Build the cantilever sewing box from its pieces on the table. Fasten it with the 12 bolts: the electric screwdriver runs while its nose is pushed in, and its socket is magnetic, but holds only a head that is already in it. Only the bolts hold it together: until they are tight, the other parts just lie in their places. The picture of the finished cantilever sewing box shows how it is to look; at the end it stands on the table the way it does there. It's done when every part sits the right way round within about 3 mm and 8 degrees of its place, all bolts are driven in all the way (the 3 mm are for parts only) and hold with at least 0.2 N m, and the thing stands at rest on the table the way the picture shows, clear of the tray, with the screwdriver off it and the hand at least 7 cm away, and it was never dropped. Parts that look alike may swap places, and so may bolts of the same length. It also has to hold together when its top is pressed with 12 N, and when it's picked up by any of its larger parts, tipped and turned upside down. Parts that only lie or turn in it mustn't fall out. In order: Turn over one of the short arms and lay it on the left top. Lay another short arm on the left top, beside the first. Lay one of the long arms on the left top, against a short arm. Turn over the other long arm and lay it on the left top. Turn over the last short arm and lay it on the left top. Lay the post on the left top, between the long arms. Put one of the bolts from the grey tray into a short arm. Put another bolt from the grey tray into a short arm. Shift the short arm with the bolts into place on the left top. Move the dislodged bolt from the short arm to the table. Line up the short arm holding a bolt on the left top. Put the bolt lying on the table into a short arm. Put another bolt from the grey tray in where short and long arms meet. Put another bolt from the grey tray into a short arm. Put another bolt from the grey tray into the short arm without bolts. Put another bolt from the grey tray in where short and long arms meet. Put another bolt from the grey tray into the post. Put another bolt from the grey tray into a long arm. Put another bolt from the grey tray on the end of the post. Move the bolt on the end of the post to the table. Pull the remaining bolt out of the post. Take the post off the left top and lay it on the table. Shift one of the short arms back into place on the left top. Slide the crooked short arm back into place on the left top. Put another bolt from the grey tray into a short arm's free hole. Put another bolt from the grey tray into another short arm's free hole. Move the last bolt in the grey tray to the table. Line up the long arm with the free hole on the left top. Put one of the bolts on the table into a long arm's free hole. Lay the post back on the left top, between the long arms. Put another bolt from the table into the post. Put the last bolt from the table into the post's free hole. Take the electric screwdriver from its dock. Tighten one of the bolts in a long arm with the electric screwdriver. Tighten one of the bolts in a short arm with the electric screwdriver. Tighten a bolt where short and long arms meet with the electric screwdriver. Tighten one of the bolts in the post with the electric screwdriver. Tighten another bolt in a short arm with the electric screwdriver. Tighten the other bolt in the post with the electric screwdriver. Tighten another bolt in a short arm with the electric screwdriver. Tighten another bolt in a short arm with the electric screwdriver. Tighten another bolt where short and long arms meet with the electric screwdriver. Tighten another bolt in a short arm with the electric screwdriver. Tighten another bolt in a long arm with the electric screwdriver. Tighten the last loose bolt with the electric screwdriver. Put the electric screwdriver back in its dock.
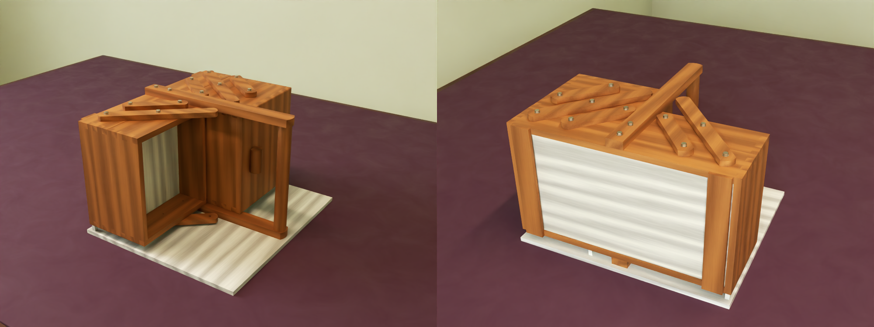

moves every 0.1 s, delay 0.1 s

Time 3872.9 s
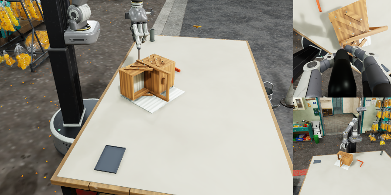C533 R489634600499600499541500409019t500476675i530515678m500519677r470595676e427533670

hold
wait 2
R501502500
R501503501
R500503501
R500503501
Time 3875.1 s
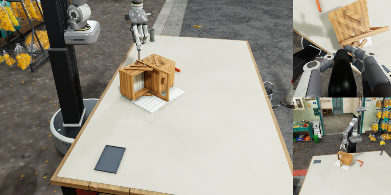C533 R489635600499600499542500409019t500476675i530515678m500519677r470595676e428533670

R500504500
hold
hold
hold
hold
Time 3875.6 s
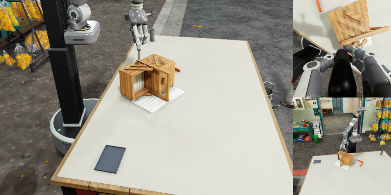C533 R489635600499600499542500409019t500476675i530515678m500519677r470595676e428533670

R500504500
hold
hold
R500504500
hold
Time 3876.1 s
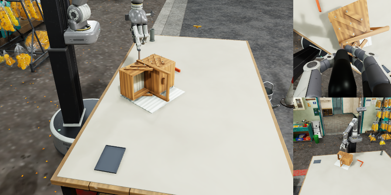C533 R489636600499600499542500409019t500476675i530515678m500519677r470595676e428533670

hold
R500504500
R500505500
hold
hold
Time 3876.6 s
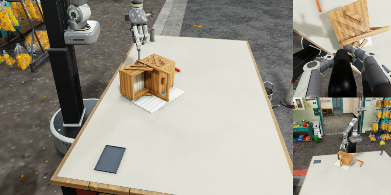C533 R489636600500600499542500409019t500477675i530515678m500519677r470595676e428533670

hold
hold
hold
hold
hold
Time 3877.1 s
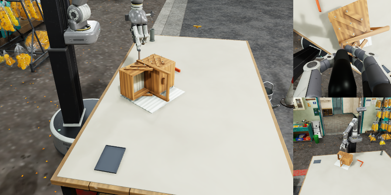C533 R489636600500600499542500409019t500476675i530515678m500519677r470595676e428533670

hold
R500505500
hold
hold
hold
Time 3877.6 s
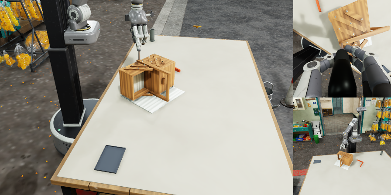C533 R489636600500600499542500409019t500477675i530515678m500519677r470595676e428533670

hold
hold
hold
hold
hold
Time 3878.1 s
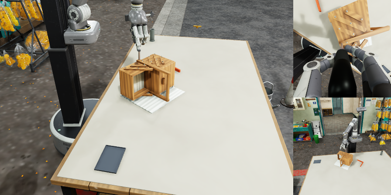C533 R489636600500600499542500409019t500476675i530515678m500519677r470595676e428533670

hold
R500505500
hold
hold
hold
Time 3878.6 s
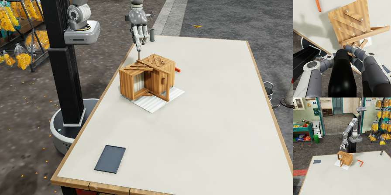C533 R489636600500600499542500409019t500477675i530515678m500519677r470595676e428533670

hold
hold
hold
R500505500
hold
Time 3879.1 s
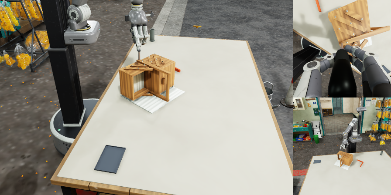C533 R489637600500600499542500409019t500477675i530515678m500519677r470595676e428533670

hold
hold
Rt500523490
R501505501
hold
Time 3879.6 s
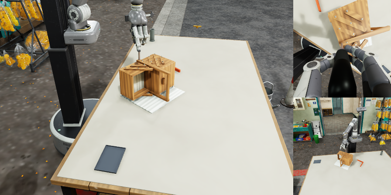C533 R489637600500600499542500409019t500477675i530515677m500519677r470595676e428533670

hold
hold
R500505500
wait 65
R501504500
R501503500
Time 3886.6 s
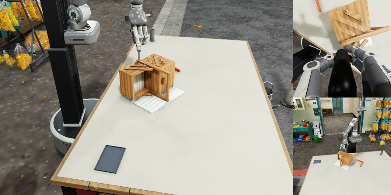C533 R489637600500600499542499409019t500477675i530515677m500519677r470595676e428533670

R501498501
R500492501
R501489499
R502486495i500482492
R504489486
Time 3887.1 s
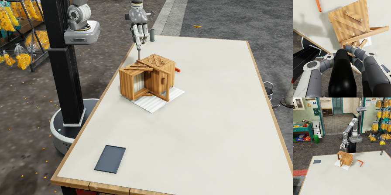C533 R490634600499600499542500409019t500477675i530516678m500519677r470595676e427533670

R508494477
R511499471500500501500
R510500472
R508501477
R505501484499499499500
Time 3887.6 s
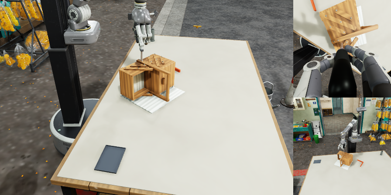C533 R494632588498600500542501409019t500477675i530516678m500519677r470595676e435538663

R503500492
hold
hold
R499499500
hold
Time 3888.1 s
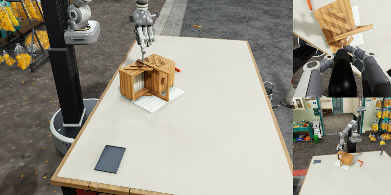C533 R495632583498600499542500409019t500477675i530516678m500519677r470595676e437541661

hold
hold
hold
hold
hold
hold
hold
hold
hold
hold
hold
hold
hold
hold
hold
hold
hold
hold
hold
hold
hold
hold
hold
hold
hold
hold
hold
hold
hold
hold
hold
hold
hold
hold
Rt500522491
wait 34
Rt500523490i500483492
R503500502
R506502503
R506503503
R502502501
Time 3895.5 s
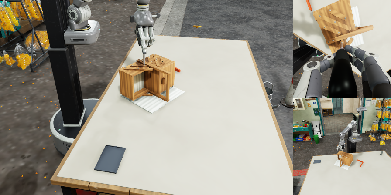C533 R497633584498600499542499409019t500477675i530516678m500519677r470595676e438541661

R500502500
R499502500
R500502500
R500502500
hold
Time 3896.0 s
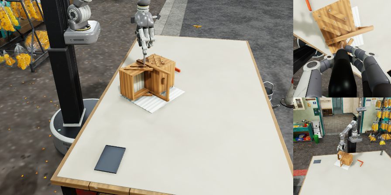C533 R497634584499600499542499409019t500477675i530516677m500519677r470595676e438541660

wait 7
R500502500
R500503500
R499504500
hold
R500503500
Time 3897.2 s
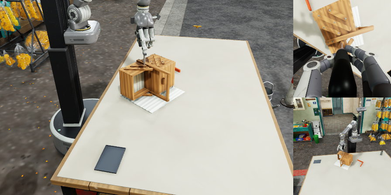C533 R497635584499600499542499409019t500477675i530516677m500519677r470595676e438541660

R500504500
hold
R500503500
hold
R500504500
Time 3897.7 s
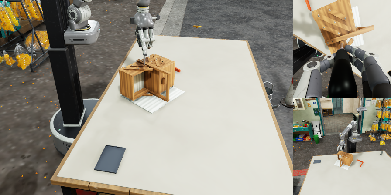C533 R497635584499600499542499409019t500477675i530516677m500519677r470595676e439541660

R500505500
hold
R500504500
hold
R500505500
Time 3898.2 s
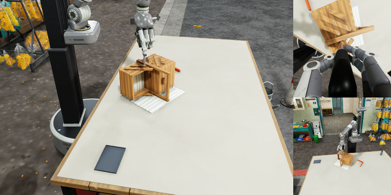C533 R497636584499600499542499409019t500477675i530516677m500519677r470595676e439542660

hold
hold
hold
hold
R500505501
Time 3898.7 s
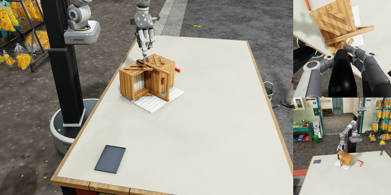C533 R497636584499600499542499409019t500477675i530516677m500519677r470595676e439542660

hold
hold
hold
hold
R501505500
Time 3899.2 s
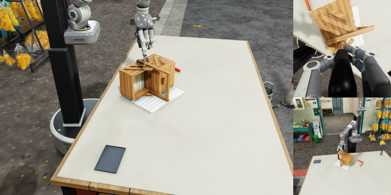C533 R497636584499600499542499409019t500477675i530516677m500519677r470595676e439542660

hold
Ri500483493
hold
hold
hold
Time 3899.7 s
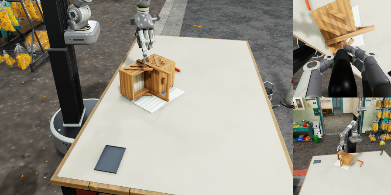C533 R497637584499600499542499409019t500477675i530516677m500519677r470595676e439542660

hold
hold
R500505500
hold
hold
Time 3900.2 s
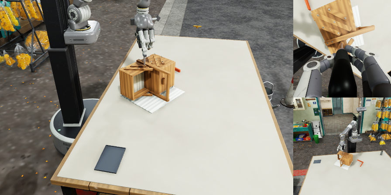C533 R497637584499600499542499409019t500477675i530516677m500519677r470595676e439542660

hold
hold
hold
hold
hold
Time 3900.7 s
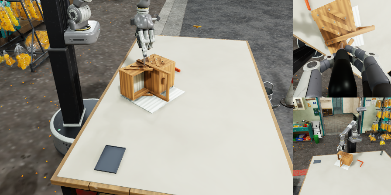C533 R497637584499600499542499409019t500477675i530516677m500519677r470595676e439542660

R500505501
hold
hold
hold
hold
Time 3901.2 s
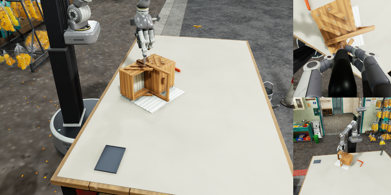C533 R497637584499600498542499409019t500477675i530516677m500519677r470595676e439542660

R501505500
hold
hold
hold
hold
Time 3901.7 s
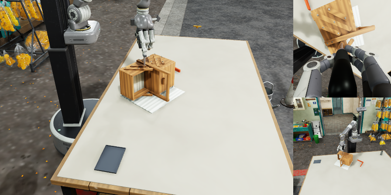C533 R497637584499600499542499409019t500477675i530516677m500519677r470595676e439542660

hold
hold
hold
hold
hold
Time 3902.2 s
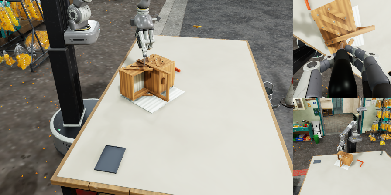C533 R497637584499600499542499409019t500477675i530516677m500519677r470595676e439542660

hold
hold
hold
hold
hold
